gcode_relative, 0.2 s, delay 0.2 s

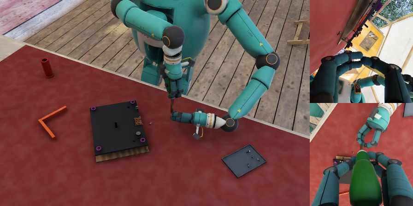R 436 215 222, -1 1 -100, 63 77 0, 17, tips 0 -17 145, 12 21 146, -12 13 146. L 434 218 93, 26 -97 0, 58 15 80, 0, tips 0 6 128, 12 -5 130, -12 -5 129. Base. Camera 1147 494 918, -64 -31 -70, -44 90 1

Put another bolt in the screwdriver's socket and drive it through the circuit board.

T1 G91 G1 X0.0 Y0.0 Z0.0 A0.0 B0.0 C0.0 S2.2
T2 G91 G1 X0.0 Y0.0 Z0.0 A0.0 B0.0 C0.0 S12.9
T2 M100 (middle) 0.0 1.0 -0.1
